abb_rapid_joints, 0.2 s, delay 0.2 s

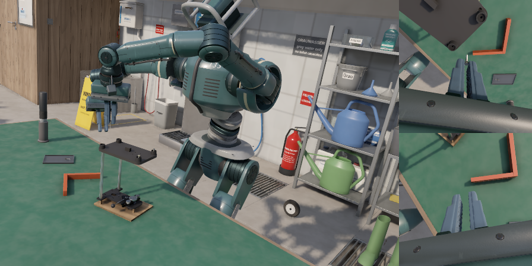R joints 23 78 -32 127 -90 62 -28, 369 -238 935, 19 49 -85, 93 -37 0, 12. L joints 117 1 -118 74 -45 71 103, 458 -58 1031, -13 -12 -98, 70 -72 0, 6. Torso joints 404. Base. Camera 1056 824 1348, -73 -62 -30, -67 73 13
T_ROB_R: MoveAbsJ [23.4,77.5,-32.1,127.4,-89.6,62.2,-28.4], vmax, fine, tool0;
T_ROB_R: g_MoveTo 11.9;
T_ROB_L: MoveAbsJ [116.7,0.8,-118.3,74.1,-44.8,71.4,102.9], vmax, fine, tool0;
T_ROB_L: g_MoveTo 6.0;
Set_torso [403.7];
Set_base [0.0,0.0,0.0];

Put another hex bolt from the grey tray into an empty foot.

T_ROB_R: MoveAbsJ [35.6,65.0,-40.6,121.5,-106.6,90.7,-9.7], vmax, fine, tool0;
T_ROB_R: g_MoveTo 10.5;
T_ROB_L: MoveAbsJ [108.5,1.4,-116.7,60.4,-45.8,80.0,80.4], vmax, fine, tool0;
T_ROB_L: g_MoveTo 0.0;
Set_base [-0.1,0.2,0.0];
